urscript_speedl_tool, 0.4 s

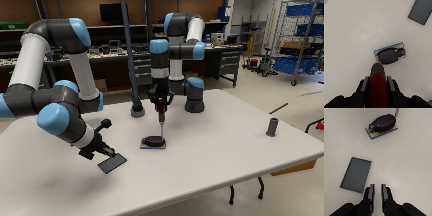R -221 443 548, 28 83 48, 86 0 -51, 12. L -16 351 758, 0 100 -2, -93 0 36, 30. Camera 581, -2 43 91, 100 4 0

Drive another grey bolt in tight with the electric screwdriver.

speedl(in_tool([0.000, 0.000, 0.000, 0.00, 0.00, 0.00]), a=5) # right
rq_move(218) # right
speedl(in_tool([-0.001, -0.001, 0.004, -0.03, -0.02, 0.00]), a=5) # left
rq_move(195) # left
